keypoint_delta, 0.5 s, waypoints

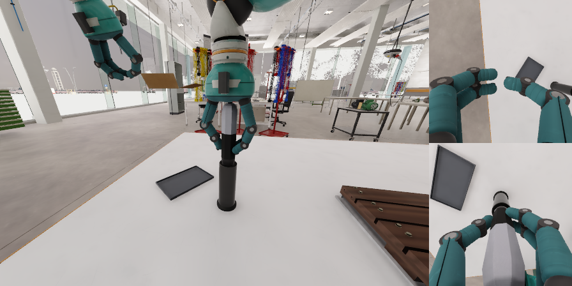R 28 104 280, 2 100 2, 95 -1 -31, 18, tips 0 -18 144, 12 15 146, -12 20 146. L -228 -32 416, 13 91 40, 95 0 -30, 8, tips 0 13 129, 12 -12 131, -12 -12 131. Base. Head 18 20. Camera 259, 0 34 94, 100 0 0

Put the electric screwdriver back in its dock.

R501500500496500501505500498t500497500i500502500m500502500 L500499499504500500496500502t500499500i500501500m500500500 B500500500
